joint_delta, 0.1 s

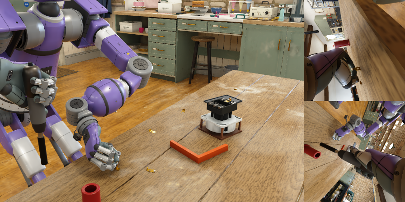R joints 76 59 -7 78 117 -89 -138, 572 -350 1047, 84 40 -38, -48 86 -15, 0, tips 65 96 79, 21 36 81, 5 32 72, -11 30 67. L joints 92 3 -104 96 -11 -81 26, 517 -130 780, 81 36 -47, -41 91 -1, 1, tips 18 -35 106, 18 -59 107, 7 -45 65, -10 -42 57. Torso joints 349. Base. Camera 1017 -684 1254, -54 77 -36, 82 57 0

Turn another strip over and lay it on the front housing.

R503501498500500498503500t499499502i500500499m500501497r500501497 L496497498501498496500499t501498499i501502499m500501501r500500500 B500500500
